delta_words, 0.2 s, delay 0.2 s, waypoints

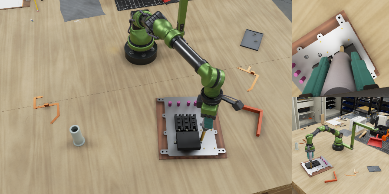R 232 848 543, 14 99 -5, -34 0 -94, 38. Camera 1033, 0 79 61, 100 0 0

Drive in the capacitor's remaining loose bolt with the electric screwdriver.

R left 1 down 9 near 2 close 10
